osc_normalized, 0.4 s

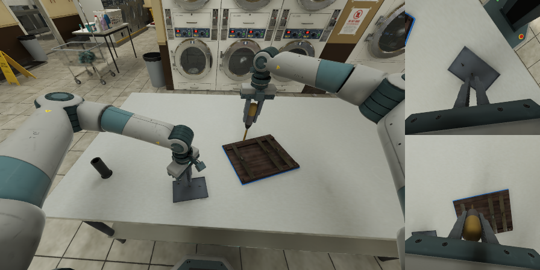R 696 -186 195, 0 0 -100, -1 -100 0, 35. L 453 88 38, 0 0 -100, -85 52 0, 15. Base. Camera 139 4 624, 72 4 -70, 5 -100 0

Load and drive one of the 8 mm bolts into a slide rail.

[-0.005, 0.008, -0.032, 0.000, 0.000, 0.000, 0.61, 0.000, 0.000, 0.000, 0.000, 0.000, 0.000, 0.77, 0.000, 0.000, 0.000]
